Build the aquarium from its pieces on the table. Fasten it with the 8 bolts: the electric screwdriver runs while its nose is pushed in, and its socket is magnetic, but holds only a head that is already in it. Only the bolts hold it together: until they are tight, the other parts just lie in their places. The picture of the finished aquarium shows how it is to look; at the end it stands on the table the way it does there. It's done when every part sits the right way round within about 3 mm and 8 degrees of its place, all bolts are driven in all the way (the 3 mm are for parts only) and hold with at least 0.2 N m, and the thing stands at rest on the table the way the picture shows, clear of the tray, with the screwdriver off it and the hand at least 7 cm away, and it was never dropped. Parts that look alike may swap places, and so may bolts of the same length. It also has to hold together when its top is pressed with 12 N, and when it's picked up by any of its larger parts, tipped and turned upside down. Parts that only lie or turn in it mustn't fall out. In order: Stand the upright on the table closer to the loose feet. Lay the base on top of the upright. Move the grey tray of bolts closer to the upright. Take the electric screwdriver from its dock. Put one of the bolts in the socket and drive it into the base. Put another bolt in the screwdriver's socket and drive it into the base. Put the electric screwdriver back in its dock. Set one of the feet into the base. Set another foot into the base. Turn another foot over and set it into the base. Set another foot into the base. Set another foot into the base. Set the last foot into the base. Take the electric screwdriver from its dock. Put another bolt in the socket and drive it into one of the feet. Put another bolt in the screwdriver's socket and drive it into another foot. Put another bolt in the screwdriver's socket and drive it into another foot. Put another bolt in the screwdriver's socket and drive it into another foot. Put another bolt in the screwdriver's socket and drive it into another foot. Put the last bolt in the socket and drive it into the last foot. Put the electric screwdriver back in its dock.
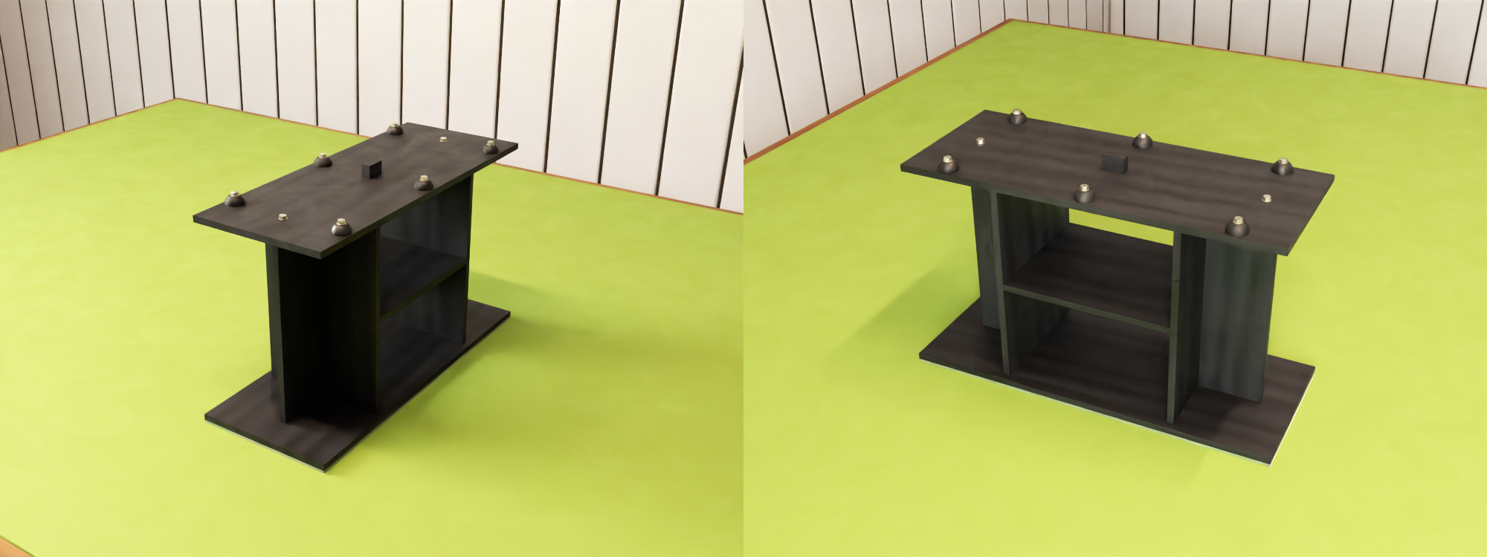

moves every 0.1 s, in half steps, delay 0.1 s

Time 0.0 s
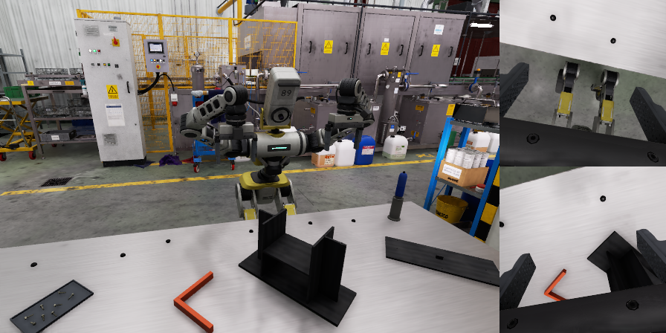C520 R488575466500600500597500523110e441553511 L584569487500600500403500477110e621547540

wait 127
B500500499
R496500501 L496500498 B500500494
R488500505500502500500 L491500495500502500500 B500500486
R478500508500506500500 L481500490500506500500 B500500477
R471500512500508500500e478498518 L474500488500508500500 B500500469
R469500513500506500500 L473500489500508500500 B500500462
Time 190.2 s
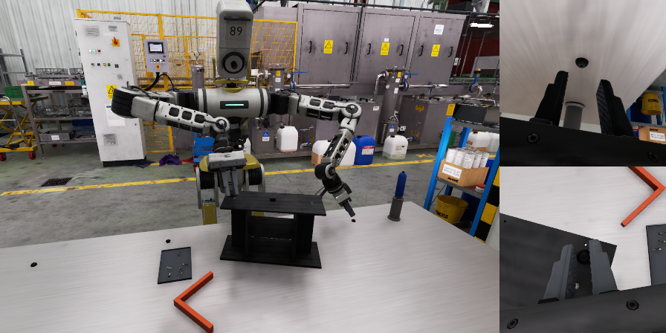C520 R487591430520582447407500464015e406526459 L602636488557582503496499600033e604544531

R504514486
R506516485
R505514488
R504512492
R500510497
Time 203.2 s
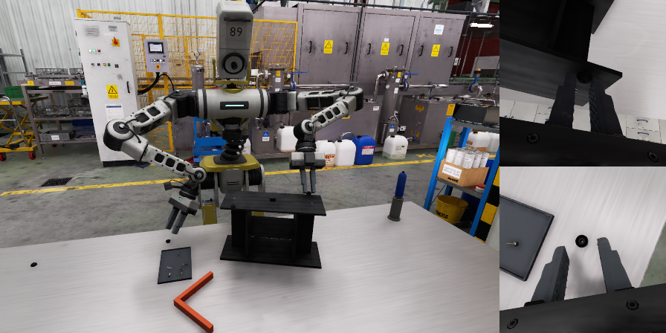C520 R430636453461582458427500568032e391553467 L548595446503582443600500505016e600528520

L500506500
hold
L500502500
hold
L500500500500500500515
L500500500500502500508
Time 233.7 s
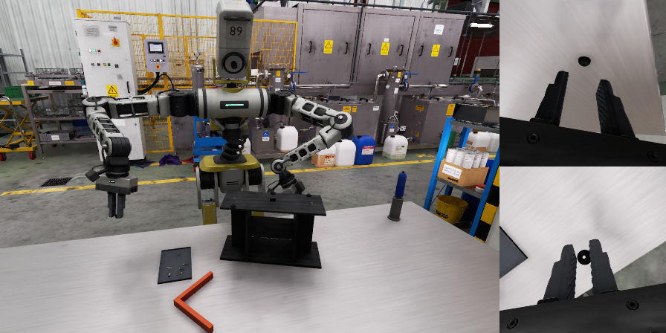C520 R401608435495598481400496508016e358537498 L557635485553581476542500591032e588551507

R596458524501454486500
R597458523500454487500
R596460522497454487500e514490473
R596460522496454485500
R596460524494454487500
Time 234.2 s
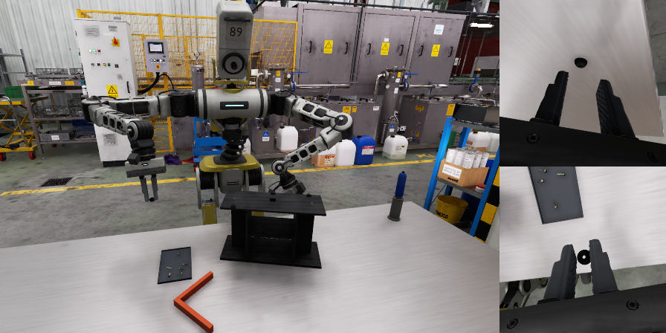C520 R427596441515597482407508464016e362536492 L558635485553582476542500591032e588551507

R597460523491454486500
R599464522488454486500
R600470523488456486500e531492459
R599480525486456486500 Le501504502
R599492522483456486500e538500458
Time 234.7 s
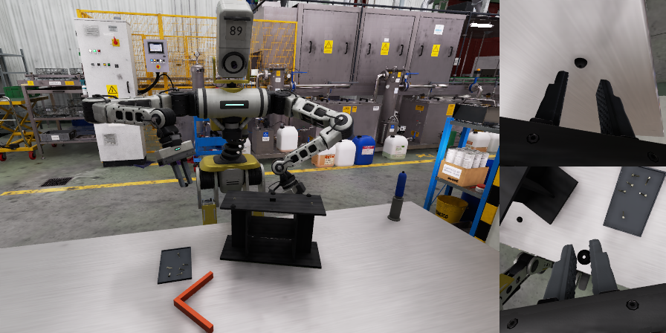C520 R455587448534593484433512427016e370535481 L557635485553582476542500591032e588551507

R598500520483458486500 Le503504500
R596506522483460486500e547506456
R588514521484466487500
R572508515483472488500
R553510513488478492500
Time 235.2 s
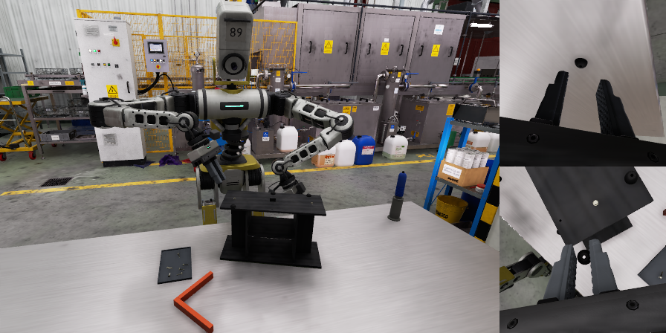C520 R481588454551585485466504406016e382538470 L558635485552582476542500591032e589552507

R536508509492486494500
R521506503495492497500
R507502502
hold
hold
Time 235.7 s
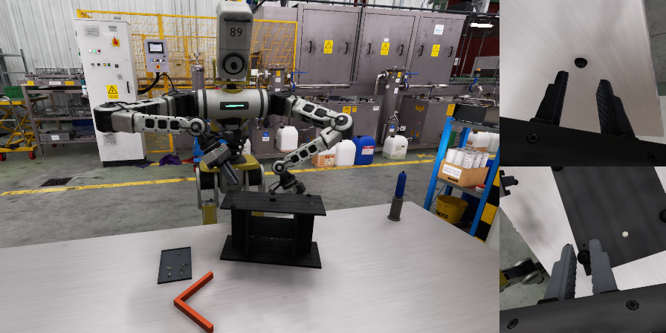C520 R488590455555582486475500403016e385539468 L557636485552582476542500591032e589552507

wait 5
R502502499
R504504499
R507508499
R512512498
R513516497
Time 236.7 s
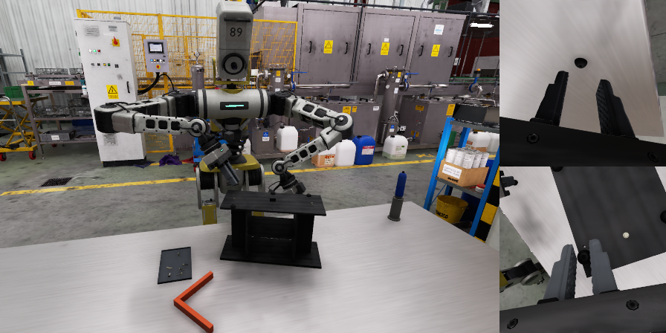C520 R489591455555582486475500403016e387540467 L557636485552582476542500591032e589552507

R513518497
R513516497
R510514499
R504510499
R502506499
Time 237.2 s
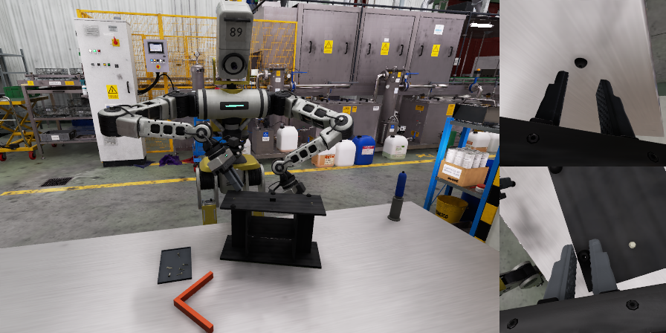C520 R492595454555582486475500403016e390542465 L557636485552582476542500591032e589552507

R500504500
R500504500
hold
hold
R500500500500500500515
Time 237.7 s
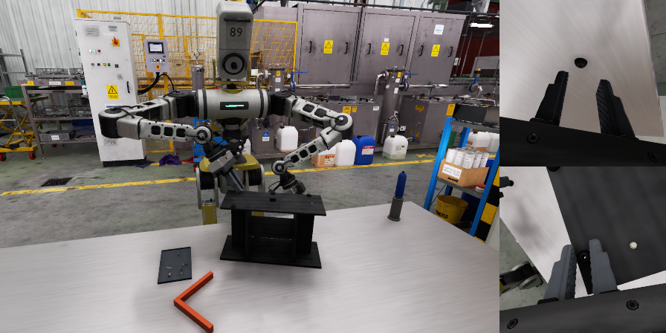C520 R492596454555582486475500403016e390543465 L557636485552582476542500591032e589552507

R500500500500500500508
hold
hold
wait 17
R500498500 L502504499
R498496501 L506508495e504508507
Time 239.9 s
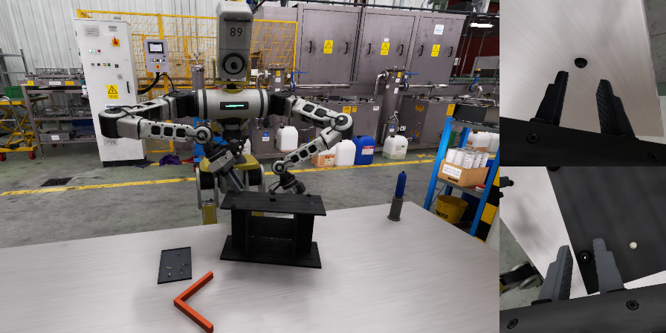C520 R492596454555582486475500403024e390543465 L557636485552582476542500591032e589552507

R497490503 L511512491500500500496
R496482501 L517518489
R494478499 L517522489
R494478499 L515522490e505514512
R496480501 L512520493
